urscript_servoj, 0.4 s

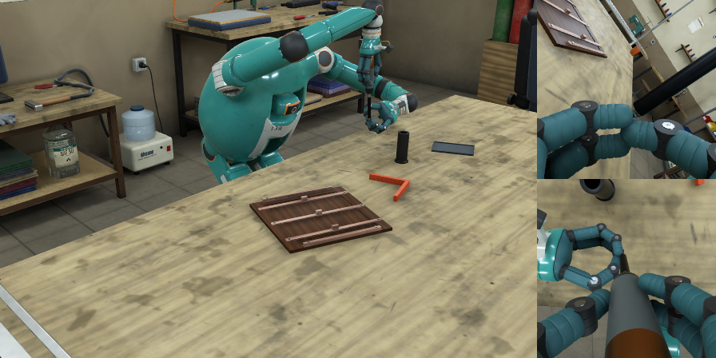R joints 144 32 -70 75 -67 103 -16, 467 76 285, 0 5 -100, 8 -100 -5, 20, tips 0 -19 145, 12 17 147, -12 20 147. L joints 51 64 -21 109 -37 52 -115, 458 87 133, -4 -100 -8, -63 -4 78, 0, tips 0 5 129, 12 -4 130, -12 -4 131. Torso joints 341. Base. Camera 1660 -1545 813, -66 63 -41, 69 72 -1
servoj([2.5053, 0.5600, -1.2223, 1.3037, -1.1767, 1.7953, -0.2747]) # right
rq_move(215) # right
set_thumb([0.000, -0.019, 0.145]) # right
set_index([0.012, 0.017, 0.147]) # right
set_middle([-0.012, 0.020, 0.147]) # right
servoj([0.8872, 1.1198, -0.3720, 1.9085, -0.6417, 0.9144, -2.0088]) # left
rq_move(255) # left
set_thumb([0.000, 0.005, 0.129]) # left
set_index([0.012, -0.004, 0.130]) # left
set_middle([-0.012, -0.004, 0.131]) # left
set_torso([0.341])
set_base([0.000, 0.000, 0.0000])

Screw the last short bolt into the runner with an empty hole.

rq_move(245) # right
set_thumb([0.000, -0.002, 0.137]) # right
set_index([0.012, 0.005, 0.142]) # right
set_middle([-0.012, 0.002, 0.140]) # right
servoj([0.8924, 1.1175, -0.3776, 1.9174, -0.6492, 0.9032, -2.0003]) # left
set_thumb([0.000, 0.004, 0.128]) # left
set_index([0.012, -0.003, 0.130]) # left
set_middle([-0.012, -0.003, 0.130]) # left
